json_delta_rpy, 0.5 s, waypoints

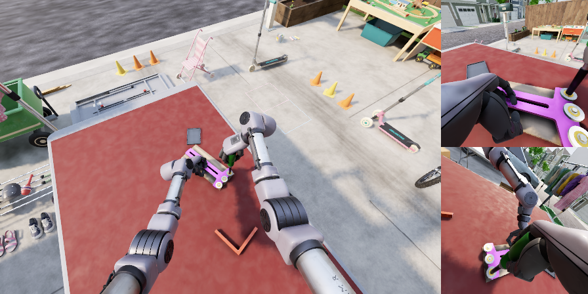R 601 -49 927, -4 0 -100, -12 99 1, 19, tips 15 32 123, 22 67 125, 5 67 125, -12 43 56, -28 40 51. L 621 78 777, -12 -49 -86, -99 10 9, 5, tips 16 -32 108, 22 -60 109, 5 -44 74, -11 -40 66, -27 -38 59. Base. Head 0 58. Camera 229 0 1627, 53 0 -85, 0 -100 0

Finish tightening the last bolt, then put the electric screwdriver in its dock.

{"right": {"position": {"x": -0.8, "y": -0.8, "z": -1.5}, "rotation": {"roll": -0.3, "pitch": 0.1, "yaw": 0.1}, "grip": 0.05, "thumb": {"thumb_x": 4.5, "thumb_y": 28.9, "thumb_z": -12.0}, "index": {"index_x": -0.9, "index_y": -15.8, "index_z": -4.9}, "middle": {"middle_x": 0.0, "middle_y": -16.1, "middle_z": -6.9}, "ring": {"ring_x": 0.1, "ring_y": 0.0, "ring_z": -0.1}, "little": {"little_x": 0.4, "little_y": -0.7, "little_z": 0.8}}, "left": {"position": {"x": -0.4, "y": -0.2, "z": -0.2}, "thumb": {"thumb_x": 0.1, "thumb_y": 0.1, "thumb_z": 0.0}, "index": {"index_x": 0.1, "index_y": 0.1, "index_z": 0.0}, "middle": {"middle_x": 0.0, "middle_y": 0.0, "middle_z": 0.1}, "ring": {"ring_x": -0.1, "ring_y": 0.0, "ring_z": 0.0}, "little": {"little_x": 0.0, "little_y": 0.0, "little_z": 0.1}}, "base": {"forward": -0.1, "left": -0.2, "turn_left": 0.0}, "head": {"pan": 0.2, "tilt": 0.0}}
